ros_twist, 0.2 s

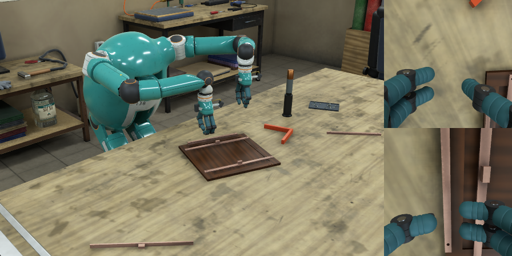R 535 -7 53, 1 1 -100, 94 -33 0, 20, tips 0 -19 130, 12 18 131, -12 18 131. L 540 233 123, 0 0 -100, 89 -46 0, 28, tips 0 23 145, 12 -22 147, -12 -22 146. Base. Camera 1701 -1177 813, -67 62 -41, 69 73 -1

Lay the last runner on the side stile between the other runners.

right_twist: {linear: {x: 0.000, y: 0.005, z: 0.055}, angular: {x: -0.04, y: 0.00, z: 0.00}}
right_gripper: {position: 0.022}
right_thumb: {thumb_x: 0.000, thumb_y: -0.008, thumb_z: 0.000}
right_index: {index_x: 0.000, index_y: 0.008, index_z: 0.000}
right_middle: {middle_x: 0.000, middle_y: 0.007, middle_z: 0.000}
left_twist: {linear: {x: 0.000, y: 0.000, z: 0.000}, angular: {x: 0.00, y: 0.00, z: 0.00}}
left_gripper: {position: 0.028}
left_thumb: {thumb_x: 0.000, thumb_y: 0.000, thumb_z: 0.000}
left_index: {index_x: 0.000, index_y: 0.000, index_z: 0.000}
left_middle: {middle_x: 0.000, middle_y: 0.000, middle_z: 0.000}
cmd_vel: {linear: {x: 0.000, y: 0.000}, angular: {z: 0.00}}
